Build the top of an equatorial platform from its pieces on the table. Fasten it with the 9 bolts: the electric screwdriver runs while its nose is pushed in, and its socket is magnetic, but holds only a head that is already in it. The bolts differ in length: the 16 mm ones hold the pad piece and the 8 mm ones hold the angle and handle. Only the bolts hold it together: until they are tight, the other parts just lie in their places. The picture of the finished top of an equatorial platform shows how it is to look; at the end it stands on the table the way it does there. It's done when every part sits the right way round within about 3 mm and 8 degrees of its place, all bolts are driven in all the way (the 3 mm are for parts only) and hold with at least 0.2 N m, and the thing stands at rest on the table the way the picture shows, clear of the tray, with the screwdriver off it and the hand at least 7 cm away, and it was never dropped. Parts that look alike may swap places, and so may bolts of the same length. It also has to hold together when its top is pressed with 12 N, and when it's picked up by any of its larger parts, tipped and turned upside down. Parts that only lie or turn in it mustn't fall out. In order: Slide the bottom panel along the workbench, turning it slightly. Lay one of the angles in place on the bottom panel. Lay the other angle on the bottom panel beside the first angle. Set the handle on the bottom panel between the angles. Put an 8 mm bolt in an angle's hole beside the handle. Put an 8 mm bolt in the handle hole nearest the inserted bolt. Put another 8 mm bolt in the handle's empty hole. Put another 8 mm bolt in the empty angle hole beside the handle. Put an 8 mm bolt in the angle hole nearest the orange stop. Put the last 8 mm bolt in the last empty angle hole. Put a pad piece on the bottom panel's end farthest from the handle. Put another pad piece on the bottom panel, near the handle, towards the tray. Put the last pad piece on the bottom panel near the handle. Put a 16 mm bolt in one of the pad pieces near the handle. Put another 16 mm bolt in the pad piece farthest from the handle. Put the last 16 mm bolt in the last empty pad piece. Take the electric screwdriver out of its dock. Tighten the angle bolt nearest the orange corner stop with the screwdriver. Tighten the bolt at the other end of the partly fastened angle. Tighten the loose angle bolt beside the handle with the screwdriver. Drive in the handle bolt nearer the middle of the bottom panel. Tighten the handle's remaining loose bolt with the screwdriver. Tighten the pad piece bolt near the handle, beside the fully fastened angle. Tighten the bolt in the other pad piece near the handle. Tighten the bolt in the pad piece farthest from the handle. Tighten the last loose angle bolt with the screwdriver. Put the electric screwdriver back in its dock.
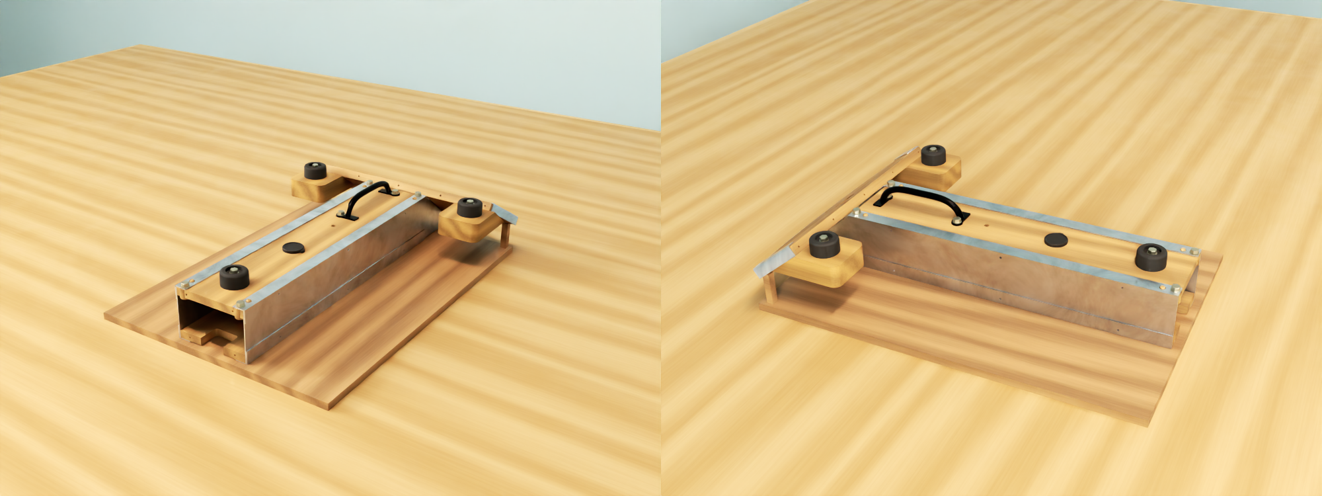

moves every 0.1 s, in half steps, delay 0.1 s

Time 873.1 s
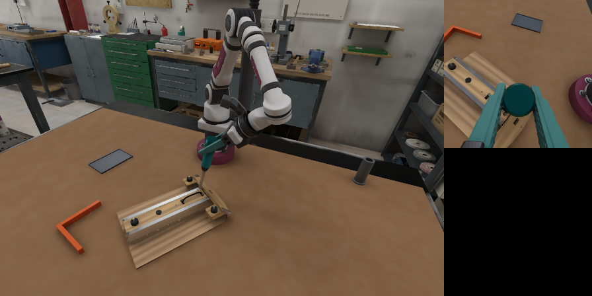C533 R491595392432565532538494592034

hold
hold
hold
hold
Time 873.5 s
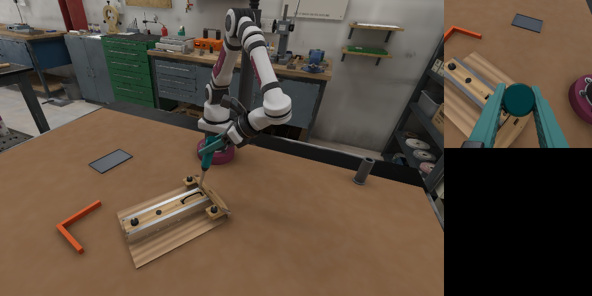C533 R491595392431565532538494592034

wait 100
R500498500
R500494500
R499488502
R493478501500500496500
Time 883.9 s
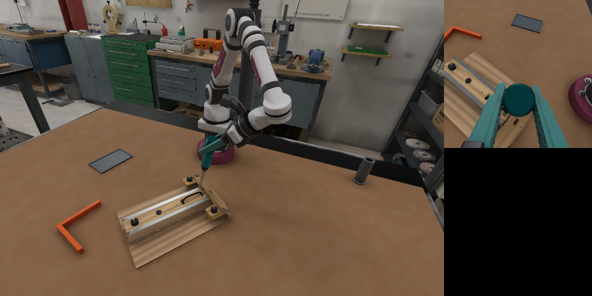C533 R491594392431565532538494592034

R487472501499500491500
R477466499500502485500
R469466496500502478500
R467474482501502472500
